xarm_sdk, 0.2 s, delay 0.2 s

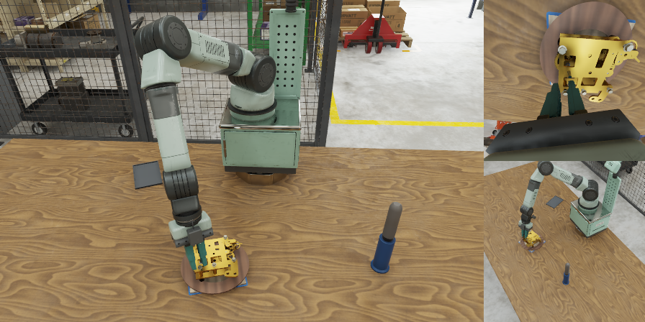R 499 -133 69, 21 12 -97, -50 86 0, 18. Camera 1105 63 806, -82 -10 -57, -10 99 -3
arm.set_servo_cartesian([498.8, -132.7, 68.9, 179.9, 14.1, -149.8])
arm.set_gripper_position(159)

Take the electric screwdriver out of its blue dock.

arm.set_servo_cartesian([497.8, -133.6, 85.4, 179.9, 14.1, -149.7])
